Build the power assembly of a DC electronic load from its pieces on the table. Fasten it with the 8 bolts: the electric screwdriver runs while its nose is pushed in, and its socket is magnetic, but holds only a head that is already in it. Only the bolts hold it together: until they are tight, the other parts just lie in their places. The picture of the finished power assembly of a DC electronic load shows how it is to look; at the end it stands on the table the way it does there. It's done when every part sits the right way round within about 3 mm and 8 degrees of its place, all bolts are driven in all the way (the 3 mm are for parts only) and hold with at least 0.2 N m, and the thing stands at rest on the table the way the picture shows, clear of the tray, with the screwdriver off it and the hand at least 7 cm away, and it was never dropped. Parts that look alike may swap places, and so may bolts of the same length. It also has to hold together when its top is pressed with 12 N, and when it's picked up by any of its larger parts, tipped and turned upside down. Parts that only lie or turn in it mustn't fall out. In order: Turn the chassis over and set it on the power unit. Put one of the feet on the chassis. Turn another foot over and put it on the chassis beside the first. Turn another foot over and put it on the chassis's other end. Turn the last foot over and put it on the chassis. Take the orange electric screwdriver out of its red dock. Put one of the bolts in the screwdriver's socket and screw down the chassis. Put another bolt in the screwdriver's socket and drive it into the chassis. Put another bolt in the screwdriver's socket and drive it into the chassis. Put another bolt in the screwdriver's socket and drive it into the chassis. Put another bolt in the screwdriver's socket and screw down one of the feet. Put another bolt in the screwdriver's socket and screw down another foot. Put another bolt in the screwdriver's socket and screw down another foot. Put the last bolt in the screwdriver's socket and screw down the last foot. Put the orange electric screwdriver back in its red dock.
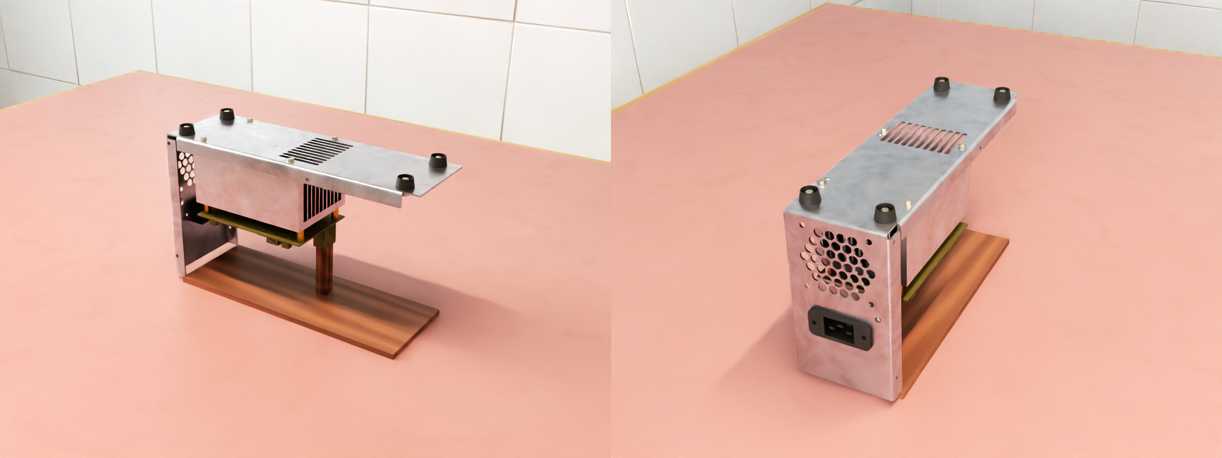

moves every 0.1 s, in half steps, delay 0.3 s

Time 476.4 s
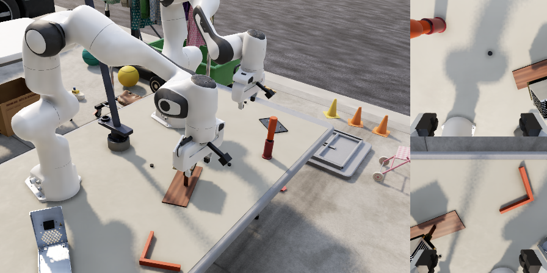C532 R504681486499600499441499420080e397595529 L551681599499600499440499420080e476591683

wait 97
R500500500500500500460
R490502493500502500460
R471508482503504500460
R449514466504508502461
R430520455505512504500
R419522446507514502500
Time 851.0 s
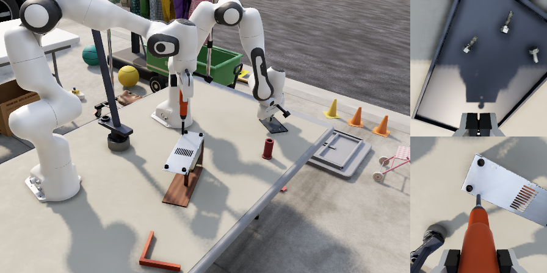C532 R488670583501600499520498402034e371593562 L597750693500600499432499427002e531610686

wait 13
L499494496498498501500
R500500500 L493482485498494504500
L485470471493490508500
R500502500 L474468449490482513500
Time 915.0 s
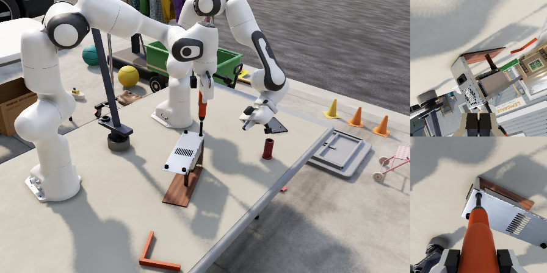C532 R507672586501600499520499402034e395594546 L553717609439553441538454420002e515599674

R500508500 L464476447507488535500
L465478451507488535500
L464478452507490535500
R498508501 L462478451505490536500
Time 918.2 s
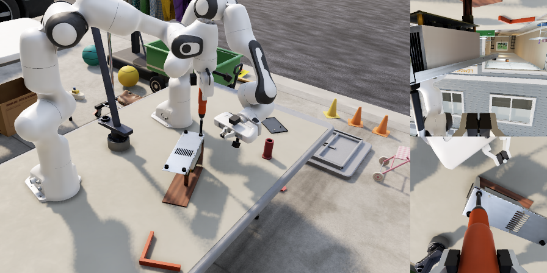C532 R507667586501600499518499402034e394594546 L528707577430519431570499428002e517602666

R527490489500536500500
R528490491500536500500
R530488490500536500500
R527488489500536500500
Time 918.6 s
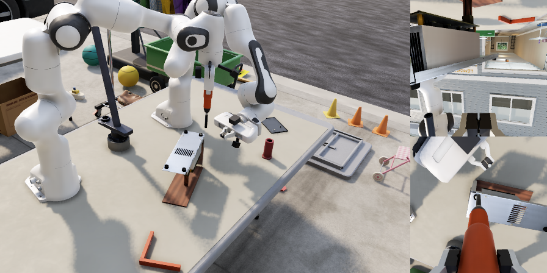C532 R512661583501600499494499400034e397595545 L528707577430519431570499428002e517602666

R527490489500534500500
R527490489500534500500
R527490489500536500500
R526488488502538499500
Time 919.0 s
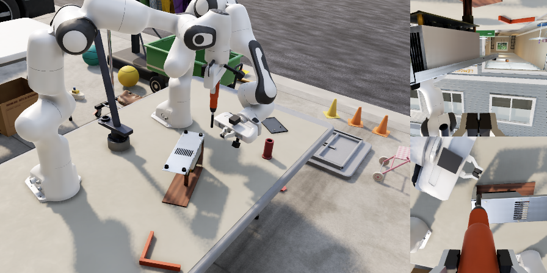C532 R518659581501600499468499405034e403597544 L528707577430519431570499428002e517602666

R529488488502536499500
R527488489499532498500
R522490493500528500500
R516494495500518500500
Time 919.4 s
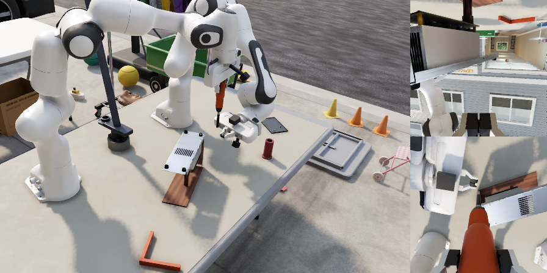C532 R523657578500600499444499417034e408599543 L528707577430519431570499428002e517602666

R508496497500508500500
hold
hold
hold
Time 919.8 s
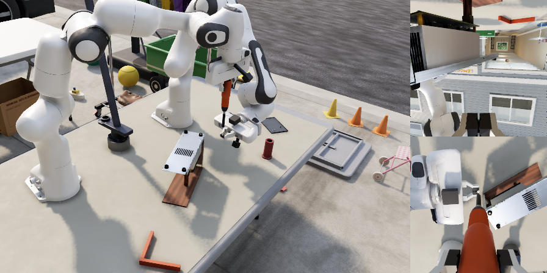C532 R528656576500600499428500431034e412601542 L528707577430519431570499428002e517602666

hold
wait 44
R500504500
R498512501
R498516501
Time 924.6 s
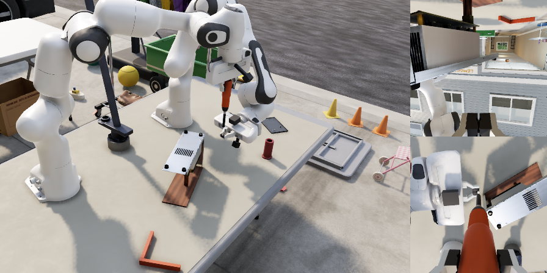C532 R528656576500600499428499431034e412601542 L528707577430519431570499428002e517602666

R498516501
R500514500
R499516498
R502512499
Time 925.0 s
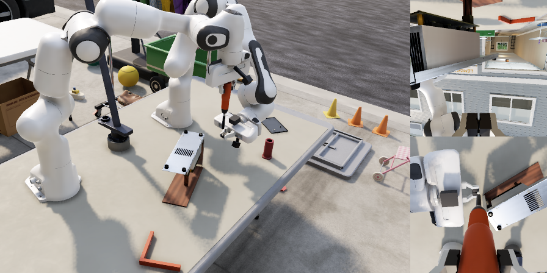C532 R528658577500600499428499431034e412601542 L528707577430519431570499428002e517602666

R502508499
R500506500
R500506500 L500498500
R500504500
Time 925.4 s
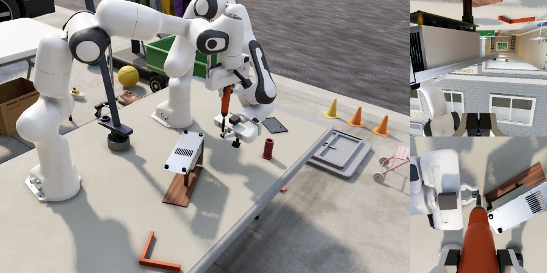C532 R528661576500600499428499431034e412601542 L528707577430519431570499428002e517602666

R500502500
R500502500
R500504500
hold
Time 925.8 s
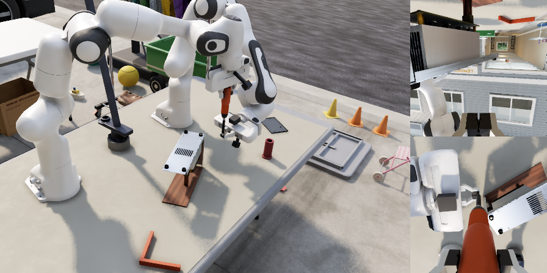C532 R528663576500600499428500431034e412601542 L528707577430519431570499428002e516602666

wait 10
R500504500500492500500
R500504500500468500500
R501504502500446500500
R498502501500434500500
R498502501500434500500
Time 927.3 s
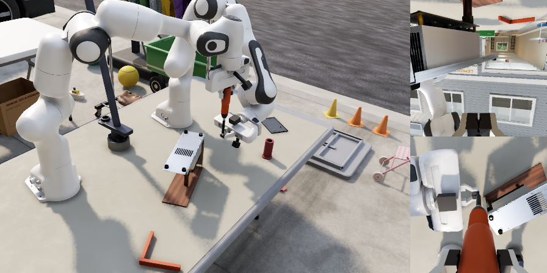C532 R528663576500600499429500429034e412601542 L528707577430520431570499428002e517602666

R499502498500434500500
R500502500500434500500
R502502499500434500500
R503500500500434500500
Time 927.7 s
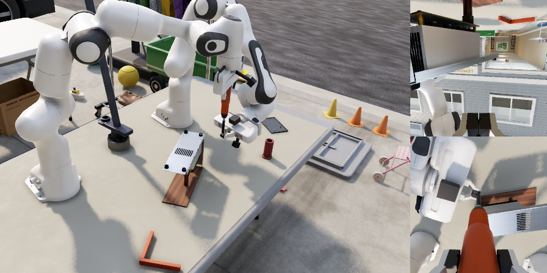C532 R528663577501600499466499406034e412601541 L528707577430519431570499428001e517602666

R501500502500434500500
R501500502500434500500
R500500503500434500500
R500500503500436500500
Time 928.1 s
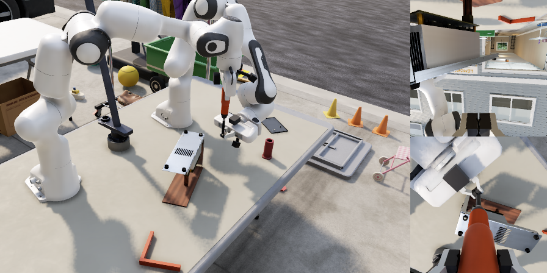C532 R528663577502600499514499401034e412601540 L528707577430519431570499428001e516602666

R500498500500436500500
R500498500500434500500
R499498498501434502500
R500498500500442500500
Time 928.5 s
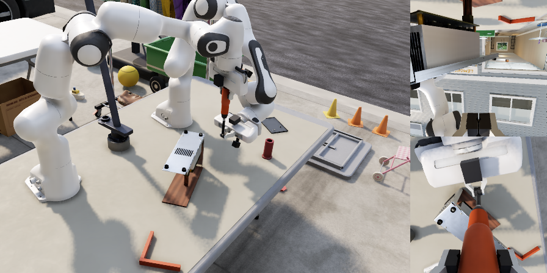C532 R528663578502600499559498419034e413602539 L528707577430519431570499428001e516602666

R498498501500466500500
hold
hold
R500498500501502502500
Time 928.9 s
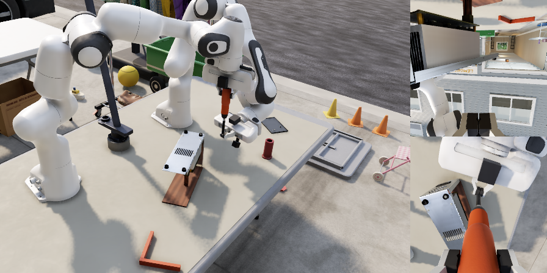C532 R528663578502600500589498455034e414602538 L528707577430519431570499428001e516602666

hold
hold
hold
hold
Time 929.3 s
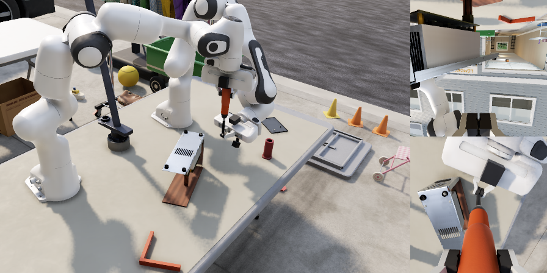C532 R527663578502600500591498459034e414602538 L528707577430519431570499428002e516602666

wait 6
L502502499500500500515
L502502499500500500508
hold
hold
hold
hold
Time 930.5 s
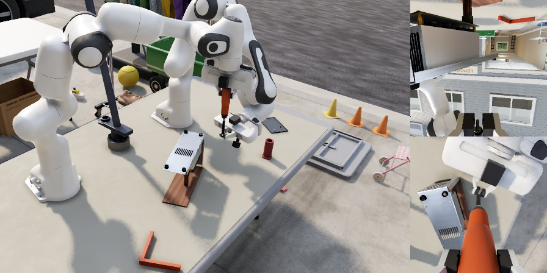C532 R527663578502600500591498458034e414602538 L528707577430519431570498428014e517602666

L501498502
L514496515
L530494530500500497500
L543498543497502487503
R499498498 L545504549493504478503
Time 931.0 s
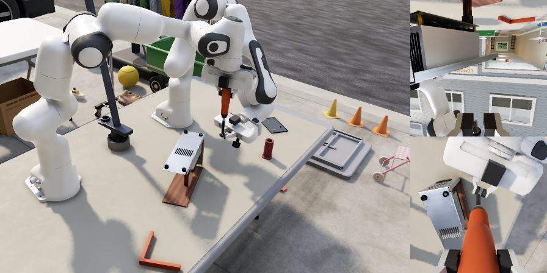C532 R527663578501600500591499458034e414602538 L528707577430519431570499428009e517602666

R494488492500504500500 L543510550493508470503
R484480482500510500500 L542516551493508468496
R465480464499518498500 L539516548493510465500
R447492450500528500500 L541518550493512465500
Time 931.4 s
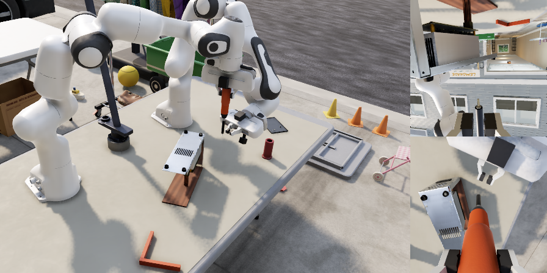C532 R527663578502600500591499458034e414602538 L535707585431524432568491428012e516601669

R435496439500534500500 L541516547493514465500
R432498434500536500500 L542518548493514465500
R430496435498536501500 L539518548493514465500
R429500434498536501500 L538520549494514466500
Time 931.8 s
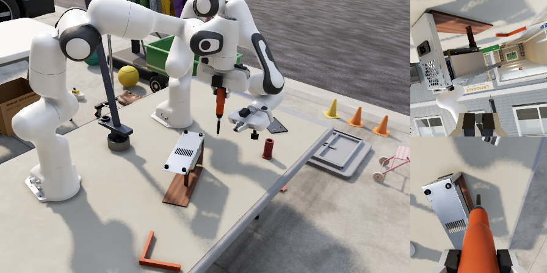C532 R521661571502600500585498447034e404597539 L544710596434537435558471424007e515600671

R429500434498534501500 L539520551494516466500
R428498432498536501500 L541520550496518465500
R430498435500536503500 L542518548497518467500
R430498438500536500500 L538518546496518468500
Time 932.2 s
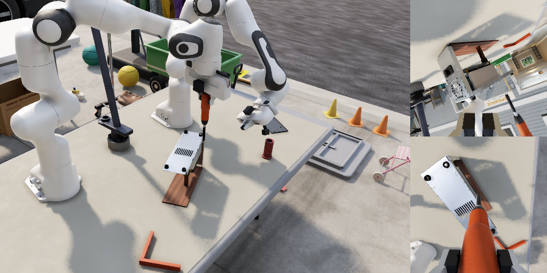C532 R506661558502600500568498427034e387592545 L552714606438549439541454421007e514599673

R429500436500536500500 L539518548497520470500
R429500436498536501500 L539516548498520468500
R437502440500532503500 L541516550498520468500
R445502449498528501500 L542516551498522468500
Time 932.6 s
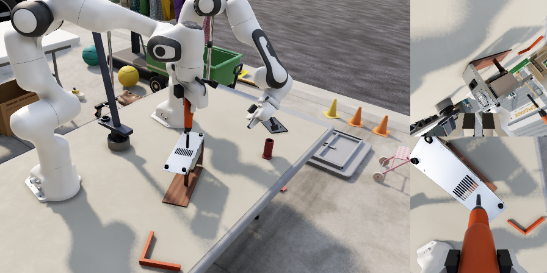C532 R492661544502600500547499412034e372591553 L560718616444561445518444419007e514599675

R464512462498520501500 L540518552500524470500e507502515
R480522480498510501500 L538518549501524472500
R494520495 L536518548501524472500
L539516548501524472500
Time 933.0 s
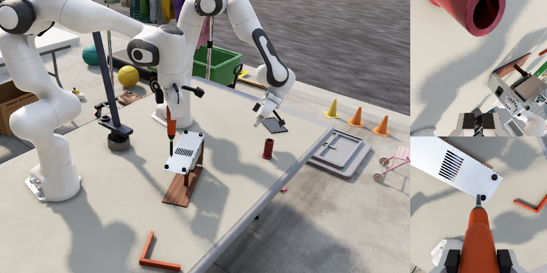C532 R478662531502600499524499403034e361593559 L569722627451572452492441420007e515599677

R503498500 L542516548502526473500
Re502502506 L541516547502526473500
L538518546503528475500
L539518548503528475500
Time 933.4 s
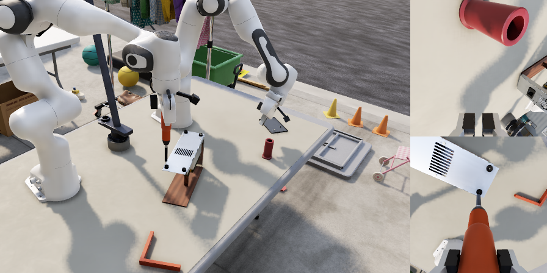C532 R476665529501600499520498402034e360594560 L577725638459582460466445424007e516600679

L539518548505528476500
L539518548505528476500
L541518550506528478500
L542518551507528477500
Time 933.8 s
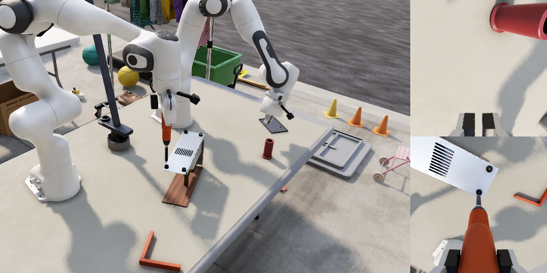C532 R476665529501600499520498402034e361594560 L585729648467589469441455433007e519601680

L542518551507530477500
L539518548509530478500
L539518551510530480500
L541516550511530481500
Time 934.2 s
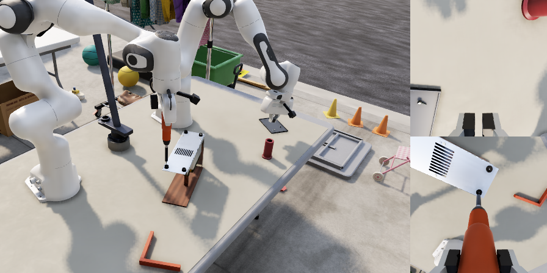C532 R476665529501600498520498402034e361594560 L594733658477595478422469446007e522603682

L541516550511530481500
L541516547511530481500
L537526545511530484500
L533538543510526487500
